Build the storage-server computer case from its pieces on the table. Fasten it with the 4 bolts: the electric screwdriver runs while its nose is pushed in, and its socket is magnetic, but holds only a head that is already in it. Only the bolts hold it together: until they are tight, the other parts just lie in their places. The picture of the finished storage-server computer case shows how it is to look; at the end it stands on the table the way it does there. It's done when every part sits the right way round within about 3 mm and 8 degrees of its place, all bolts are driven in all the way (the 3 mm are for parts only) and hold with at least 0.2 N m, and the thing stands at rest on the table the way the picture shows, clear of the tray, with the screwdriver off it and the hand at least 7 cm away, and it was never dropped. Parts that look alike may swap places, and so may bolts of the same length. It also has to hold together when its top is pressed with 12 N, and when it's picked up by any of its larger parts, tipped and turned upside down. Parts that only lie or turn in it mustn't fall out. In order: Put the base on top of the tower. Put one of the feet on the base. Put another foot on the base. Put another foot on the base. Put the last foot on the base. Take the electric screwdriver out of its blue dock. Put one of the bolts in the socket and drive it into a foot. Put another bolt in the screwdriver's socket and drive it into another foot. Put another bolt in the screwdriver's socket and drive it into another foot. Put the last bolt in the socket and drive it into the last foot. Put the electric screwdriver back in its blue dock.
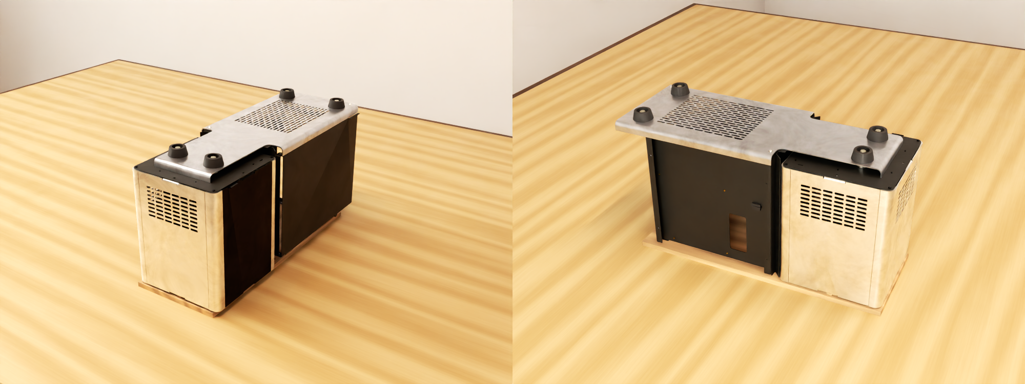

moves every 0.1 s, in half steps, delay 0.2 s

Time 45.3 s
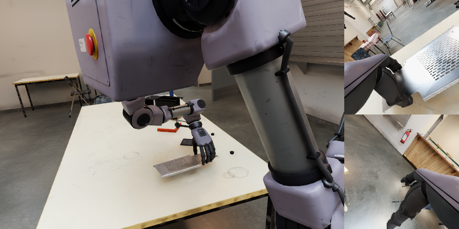C520 R627573358501600500584499554096t515488623i526605624m505606625r484606622l460602603e548569309 L524638476500600499460501592067t515494624i524411626m505414625r485411621l464416609e463569446

Li500507500l499501500
Li500507500l499501500
Ll499502500
Ll499502500
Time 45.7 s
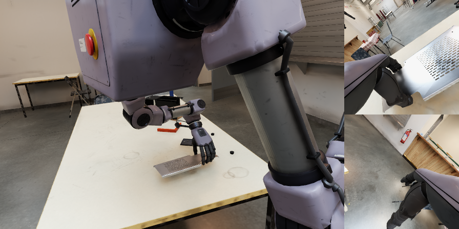C520 R627573358501600500584499554096t515488623i526605624m505606625r484606622l460602603e548569309 L524638476500600499460501592066t515494624i524412625m505414625r485411621l464416609e463569446

Ll499502500
Ll499501501
Ll499501501
Ll499502500
Ll499501500
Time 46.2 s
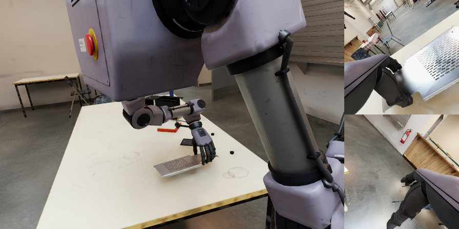C520 R627573358501600500584499554096t515488623i526605624m505606625r484606622l460602603e548569309 L524638476500600499460501592066t515494624i524412625m505414625r485411621l464416609e463569446

Li500506501l499501500
Ll499501500
Ll499502500
Li500508500l499502500
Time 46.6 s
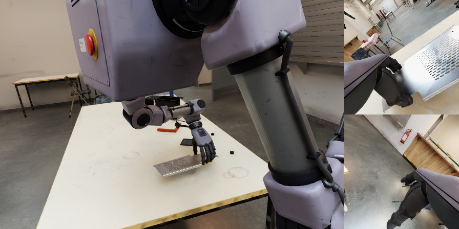C520 R627573358501600500584499554096t515488623i526605624m505606625r484606622l460602603e548569309 L524638476500600499460501592066t515494624i524411625m505414625r485411621l464416609e463569446

Li500508500l499501500
Li500508500l499501500
Lt501487500i500507500l499501501
Li500507500l499501501
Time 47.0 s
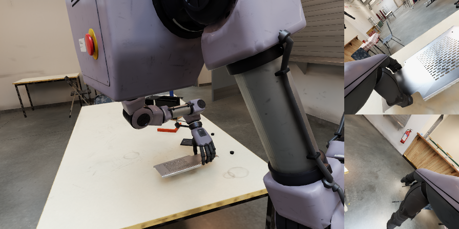C520 R627573358501600500584499554096t515488623i526605624m505606625r484606622l460602603e548569309 L524638476500600499460501592066t515494624i524412626m505414625r485411621l464416609e463569446

Li500507500l499502500
Li500507500r500503500l498501500
Li500506500r500503500l498501500
Li500506501r499502500l499502500
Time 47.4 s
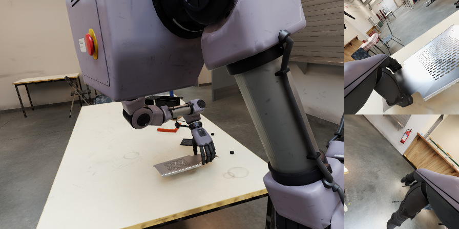C520 R627573358501600500584499554096t515488623i526605624m505606625r484606622l460602603e548569309 L524638476500600499460501592066t515494625i524412625m505414625r485411621l464416609e463569446

Li500506501m500501500r499502500l499502500
Li500507501r499502501l498502500
Li500508500r499502501l498501500
Li500508500r499502500l498501500
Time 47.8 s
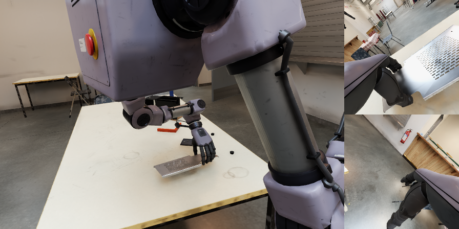C520 R627573358501600500584499554096t515488623i526605624m505606625r484606622l460602603e548569309 L524638476500600499460501592066t516494625i524411626m505415625r485411621l464416609e463569446

Li500508500r499501500l498501501
Li501507500r499501500l498501501
Li501507500r499502500l498502500
Li501507500r499502500l498501500
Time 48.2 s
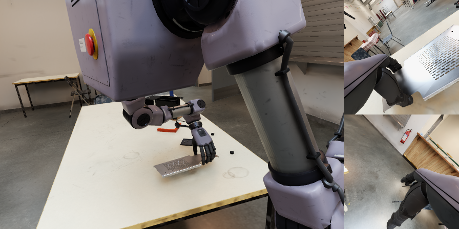C520 R627573358501600500584499554096t515488623i526605624m505606625r484606622l460602603e548569309 L524638476500600499460501592066t516494625i524411626m505415625r485411622l464416609e463569446

Li501507501r499502500l498501500
Li501507501r499502500l498502500
Rt500501500i500499500m500499500r500499500l500499501 L500498500i501507500r499502500l498502500
R502504511500498500500t500504501i500496501m500495500r500495500l501497502 L501490502500498500500t500488499i501508500r499502500l498502500
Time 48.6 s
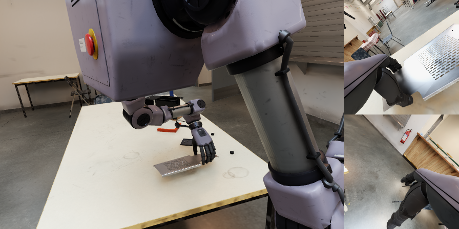C520 R627573358501600500584499554096t515488623i526605624m505606625r484606622l460602603e548569309 L524638476500600499460501592066t516494625i524411625m505415625r485411622l464416609e463569446

R504508523500494500500t500508501i499493501m500492500r501492500l501494503 L505478501500496500500i501507500r499502500l498501501
R507512544500490500500t500510501i499491501m500490500r501490500l502493504 L517468506500484500500i501507501r499502500l498502501
R512514560500488500500t500511500i499490500m500489500r501490500l502492503 L535464508500470500500i501507500r499502500l498502500
R512518569500486500500t500510500i499490500m500489500r501490500l502492503 L541464511500464500500i501507500r499502500l498501500
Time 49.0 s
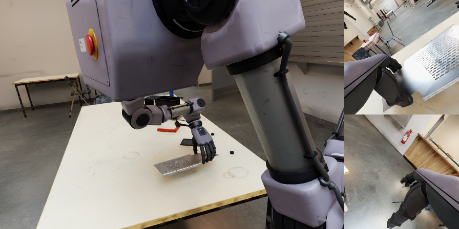C520 R627574360501600500583499555094t515492624i525601625m505602625r484601622l461599605e548569312 L524636476501600499459501591066t515494624i524412625m505415625r485411622l464416609e462569446

R511520567500486500500t500506500i499490500m500490500r501490500l502492502 L541462511500464500500i501507500r499502500l498501500
R511522567500486500500t500511500i500495500m500497500r500495500l501495501 L539462512498462501500i501506500r499502500l498502500
R513520566499486498500t501527497i499489499m500494499r500496500l501497500 L539462517499462498500i501507501r499502500l498502500
R512518569499486498500t502540492i499482498m500490499 L539462517499464498500i501507501r499502500l498502500
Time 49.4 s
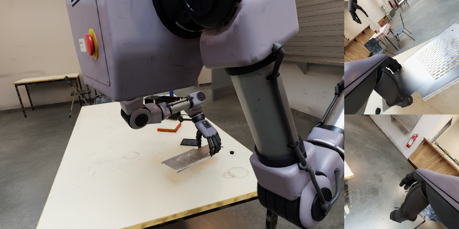C520 R629577372500600500578500562070t515504624i524589626m505589625r485590622l463589609e548569329 L531629478501600499441501581065t515494624i524412625m505415625r485411622l464416609e461569446

R512518569502486499500t500494500i500501500m500498500 L537462513500464500500i501507501r499502500l498502501
R511518567502484499500 L539462512500464500500i501507500r499502500l498502501
R510518566500484500500 L542466513500464500500i501508500r499502500l498502500
R508516567500486500500 L542466513500464500500i501507500r499502500l498501500
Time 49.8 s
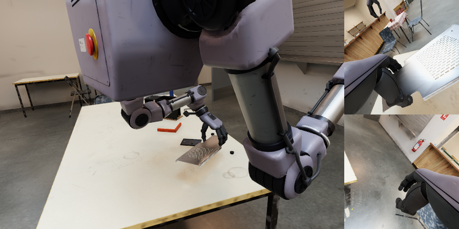C520 R632582388500600500571500571028t516534621i523574625m505580625r486584622l464585609e549566343 L540620481501600499419501559066t515493624i524411626m505415625r485411622l464416609e462569446

R510516570502486499500 L544464512500462500500i501507500r499502500l498501500
R511516567502486499500 L542464508500464500500i501507500r499502500l498502500
R511518567500486500500 L542462508500464500500i501507500r499502500l498502500
R513518566500486500500 L541462511500464500500i501506500r499502500l498502500
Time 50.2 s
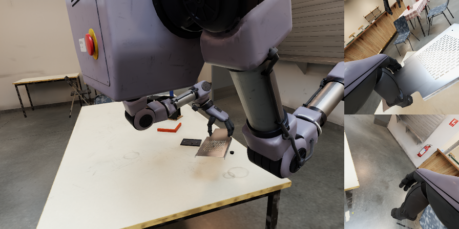C520 R635586403500600500562500578059t515510624i524584626m505584625r486584622l464585609e551562353 L549613483501600499406501535065t515494624i524412625m505415625r485411622l464416609e466570443

R513518566502486499500 L541464511502464499500i501506501r499502500l498502501
R513516566501486497500 L542466513502462499500i501506501r499502500l498502501
R513516566501486497500 L542468513501462502500i501507500r499502500l498502500
R511516567502486499500 L541466516501464502500i501508500r499502500l498501500
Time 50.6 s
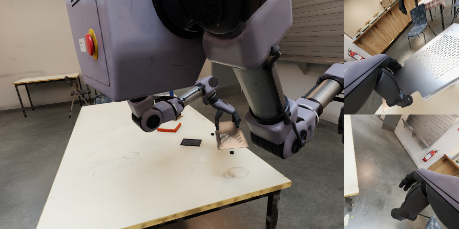C520 R637590417500600500554500584060t515509624i524584626m505584625r486584622l464585609e556556361 L558605486501600500400501509065t515493624i524411625m505415625r485411622l464416609e473570438

R510516566502486499500 L541464511500464500500i501507500r499502500l498502500
R507512552500488500500 L532470507500472500500i501506500r499502500l498502500
R505510536500492500500 L521480504500482500500i501506500r499502500l498502500
R504506519 L511490503500490500500i501506501r499502500l498502500
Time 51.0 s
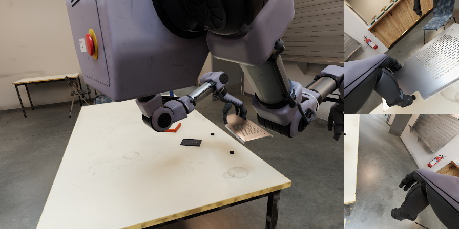C520 R640593431500600500544500590060t515509624i524584626m505584625r486584622l464585609e562547368 L567598488501600500402501481065t515493624i524412625m505415625r485411622l464416609e484569434

Li501506501r499502500l498502501
Li501507501r499502500l498502501
Li501508500r499502500l498502501
Lt501488500i501508500r499502500l497502500
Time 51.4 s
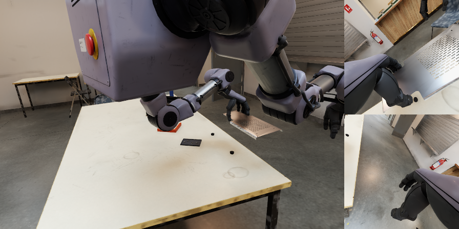C520 R641594436500600500541500591060t515509624i524584626m505584625r486584622l464585609e565542371 L570595489501600500404501472065t515493624i524411626m505415625r485411622l464416609e488568432

Li501507500r499502500l497501500
Li501506500r499502500l497501500
Li501506500r499502500l497502500
Li501507500r499502500l497502500 B501501501
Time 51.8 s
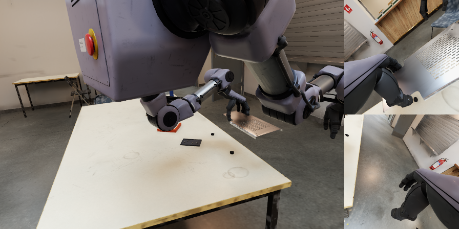C520 R641594436500600500541500591060t515509624i524584626m505584625r486584622l464585609e564542371 L570595489501600501404501473065t515493624i524412625m505415625r485411622l464416609e488568432

Li501507501r499502500l497502500 B504505505
Lt500488500i501506501r499502500l497502500 B509511510
Li501507501r499502500l497502500 B514517516
Li501508500r499502500l497502501 B519523522
Li501508500r499502500l497502501 B523529527
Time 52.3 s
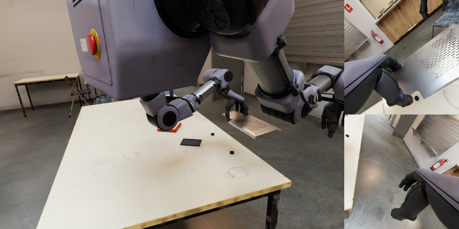C520 R640595440500600500540500592060t515509624i524584626m505584625r486584622l464585609e565543375 L568595492501600501404501471065t516493624i524411626m505415625r485411622l464416609e487568435

Li501507500r499502500l497502501 B527534531
Li501506500r499502500l497502500 B531539536
Li501506500r499502500l497501500 B534543541
Li501506501r499502500l497501500 B538548545
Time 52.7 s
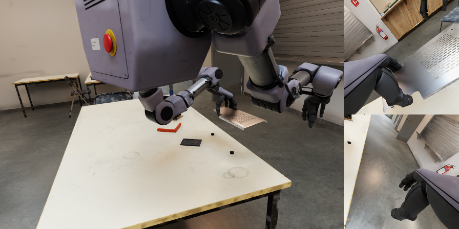C520 R635595467500600500533500594060t515509624i524584626m505584625r486584622l464585609e565543396 L559595514501600501407501464065t515493624i524412625m505415625r485411622l464416609e483568450

Li501507501r499502500l497502500 B540551547
Li501507501r499502500l497502500 B542554550
Li501508500r499502500l497502500 B543557553
L498498504i501508500r499502500l497502500 B544558553
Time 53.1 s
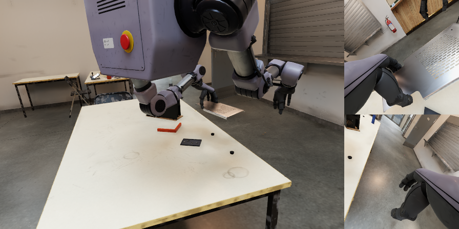C520 R623594511500600500521500598060t515509624i524584626m505584625r486584622l464585609e562542431 L542595548501600501412501452065t515493624i524411626m505415625r485411622l464416609e474568474

Li501507500r499502500l497502500 B544558553
Li501506500r499502500l497502501 B545559554
Li501506500r499502500l497502501 B543557552
Li501507501r499502500l497502501 B542555551
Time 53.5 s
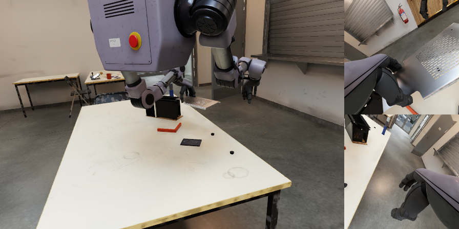C520 R600595562500600500505500600060t515509624i524584626m505584625r486584622l464585609e552542474 L514595586501600501421501439065t515493624i524412626m505415625r485411622l464416609e458568503

Li501507501r499502500l497502500 B541553550
Li501507501r499502500l497501500 B539550546
Li501507500r499502500l497501500 B536547543
Li501508500r499502500l497502500 B533543539
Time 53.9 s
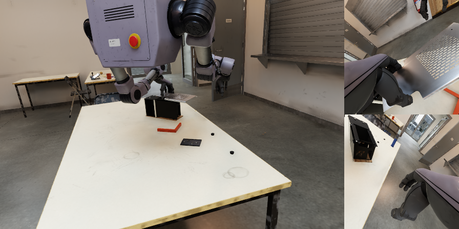C520 R569594609500600500489500599060t515509624i524584626m505584625r486584622l464585609e536542514 L481595618501600501431501428065t515493624i524411626m505415625r485411622l464416609e439568528

Li501507500r499502500l497502500 B530538536
Li501507500r499502500l497503500 B527533531
Li501507500r499502500l497502500 B523528527
Li501507500r499502500l497502500 B518522521
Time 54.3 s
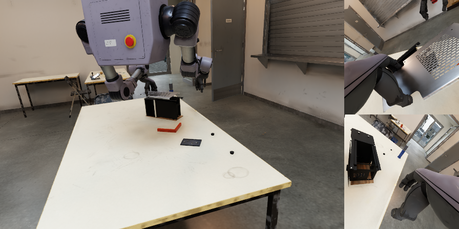C520 R544594638500600500479500598060t515509624i524584626m505584625r486584622l464585609e519542543 L455595638500600501439501421065t515493624i524412626m505415625r485411622l464416609e421568545

Li501506501r499502500l497502501 B513516515
Li501506501r499502500l497502501 B509510510
Li501507501r499502500l497502501
Li501508500r499502500l497502500
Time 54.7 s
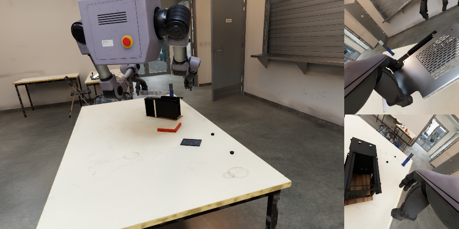C520 R525594656500600500472500596060t515509624i524584626m505584625r486584622l464585609e509542558 L436595650500600501445501416065t515493624i524412625m505415625r485411621l464416609e411568554

Li501508500r499502500l497502500
Li501507500r498502500l496502500
Li501506500r498502500l497502500
Li501506500r498502500l497502500
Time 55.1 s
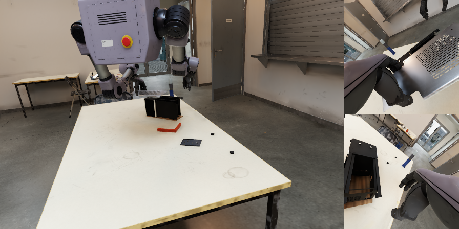C520 R523595658500600500471500596060t515509624i524584626m505584625r486584622l464585609e508542559 L434595651500600501446501416065t515493624i524412626m505415625r485411621l464416609e410568554

Li501507501r498502500l497502500
Li501506501r498502500l497502500
Li501507501r498502500l497502501
Li501507500r498502500l497502501
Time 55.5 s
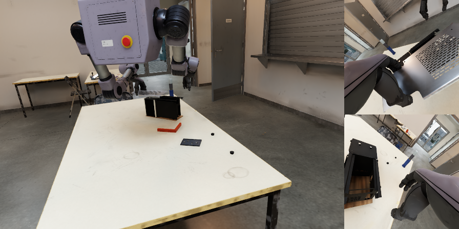C520 R522594658500600500471500596060t515509624i524584626m505584625r486584622l464585609e508543559 L434595651500600501446501416065t515493624i524412625m505415625r485411621l464416609e410568554

Li501508500r498502500l497502501
Li501507500r498502500l496502500
Li501507500r498502500l496502500
Li501506500r498502500l496502500
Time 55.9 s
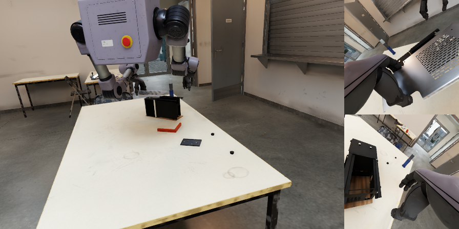C520 R522594658500600500471500596060t515509624i524584626m505584625r486584622l464585609e508543559 L434595651500600501446501416065t515493624i524412626m505415625r485411621l464416609e410568555

Li501506500r498502500l496502500
Lt501488500i501506501r498502500l496502500
Li501506501r498502500l496502500
Li501507501r498502500l496502500
Li501508500r498502500l496502500
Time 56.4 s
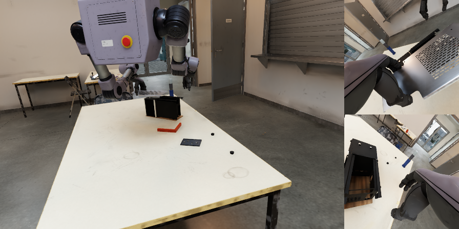C520 R522594658500600500471500596060t515509624i524584626m505584625r486584622l464585609e508543559 L434595651500600501446501416065t516493625i524411626m505415625r485411621l464416609e410568555

Li501508500r498502500l496502501
Li501507500r498502500l496502501
Li502506500r498502500l496502501
Li501506500r498502500l496502500
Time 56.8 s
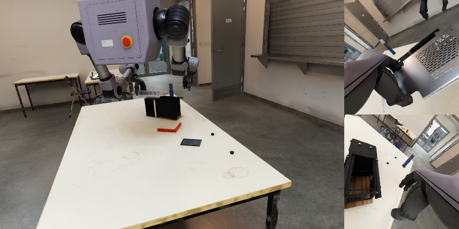C520 R522594658500600500471500596060t515509624i524584626m505584625r486584622l464585609e508543559 L434595651500600501446501416065t516493625i524412626m505415625r485411621l464416609e410568555

Li501507500r498502500l496502500
Li501507501r498502500l496502500
Li501506501r498502500l496502500
Li501506501r498502500l496502500
Li501507500r498502500l496502500
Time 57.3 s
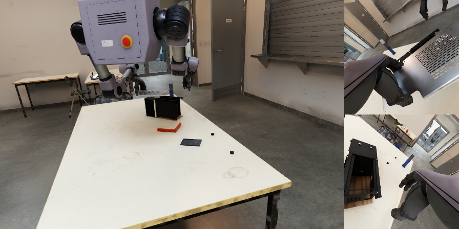C520 R522594658500600500471500596060t515509624i524584626m505584625r486584622l464585609e508543559 L434595651500600501446501416065t516493625i524411626m505415625r485411621l464416609e410568555

Li501508500r498502500l496502500
Li501507500r498502500l496502501
Li501507500r498502500l497502501
Li502506500r498502500l497502501
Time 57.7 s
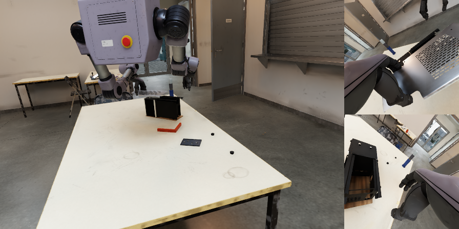C520 R522594658500600500471500596060t515509624i524584626m505584625r486584622l464585609e508543559 L434595651500600501446501416065t516493625i524412625m505415625r485411621l464416609e410568555

Li501506501r498502500l496502500
Li501506501r498502500l496502500
Li501507501r498502500l496502500
Lt500488499i501508500r498502500l496502500
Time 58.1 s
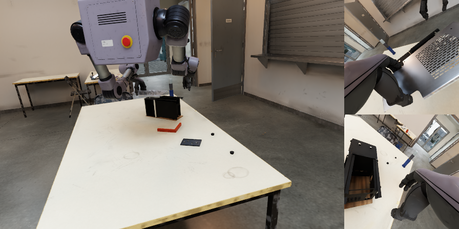C520 R522594658500600500471500596060t515509624i524584626m505584625r486584622l464585609e508543559 L434595651500600501446501416065t516493625i524411626m505415625r485411621l464416609e410568555

Li501508500r498502500l496502500
Li501507500r498502500l496502500
Li502506500r498502500l497502500
Li502506500r498502500l497502501
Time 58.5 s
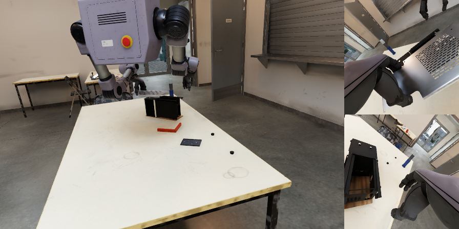C520 R522594658500600500471500596060t515509624i524584626m505584625r486584622l464585609e508543559 L434595651500600501446501416065t515493624i524412625m505415625r485411621l464416609e410568555

Lt500489500i502506500r498502500l497502501
Li501507501r498502500l497502501
Li501507501r498502500l496502500
Li501507501r498502500l496502500
Li501507500r498502500l496502500
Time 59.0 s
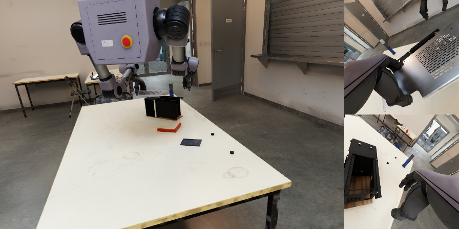C520 R522594658500600500471500596060t515509624i524584626m505584625r486584622l464585609e508543559 L434595651500600501446501416065t515493624i524411625m505415625r485411621l464416609e410568555

Li501507500r498502500l496502500
Li501507500r498502500l496502500
Li502506500r498502500l497502500
Li502506500r498502500l497502500
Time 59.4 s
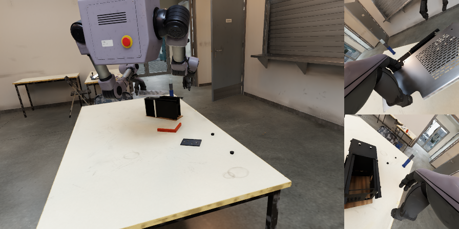C520 R522594658500600500471500596060t515509624i524584626m505584625r486584622l464585609e508543559 L434595651500600501446501416065t515493624i524412626m505415625r485411621l464416609e410568555

Li502506501r498502500l497502500
Li502506501r498502500l497502501
Li502506501r498502500l497502501
Li501507500r498502500l497502501
Li501507500r498502500l496502500
Li501507500r498502500l496502500
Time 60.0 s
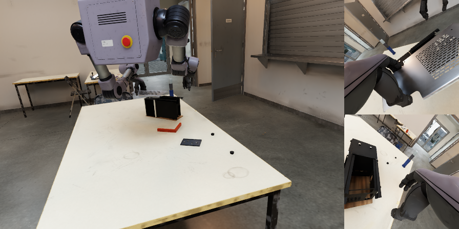C520 R522594658500600500471500596060t515509624i524584626m505584625r486584622l464585609e508543559 L434595651500600501446501416065t515493624i524411626m505415625r485411621l464416609e410568555

Li502506500r498502500l496502500
Li502506500r498502500l496502500
Lt501488500i502506501r498502500l496502500
Li502506501r498502500l496502500
Li502507501r498502500l497502500
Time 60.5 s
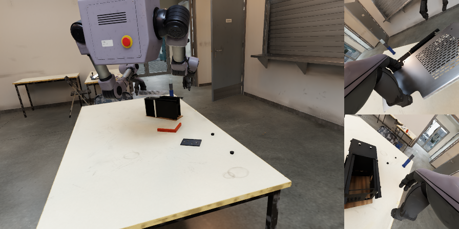C520 R522594658500600500471500596060t515509624i524584626m505584625r486584622l464585609e508543559 L434595651500600501446501416065t515493624i524412625m505415625r485411621l464416609e410568555

Li501508500r498502500l496502501
Li501508500r498502500l496502501
Li501507500r498502500l497502501
Li502506500r498502500l496502500
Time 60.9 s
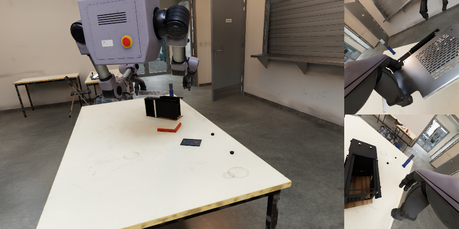C520 R522594658500600500471500596060t515509624i524584626m505584625r486584622l464585609e508543559 L434595651500600501446501416065t516493625i524412626m505415625r485411621l464416609e410568555

Li502506500r498502500l496502500
Li502506501r498502500l496502500
Li502506501r498502500l496502500
Li501507501r498502500l496502500
Li501508500r498502500l496502500
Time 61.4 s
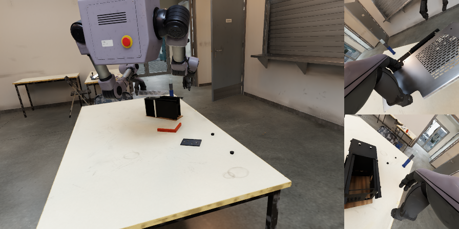C520 R522594658500600500471500596060t515509624i524584626m505584625r486584622l464585609e508543559 L434595651500600501446501416065t516493625i524411626m505415625r485411621l464416609e410568555

Li501508500r498502500l496502500
Li501507500r498502500l496502501
Li502506500r498502500l497502501
Li502506500r498502500l497502501
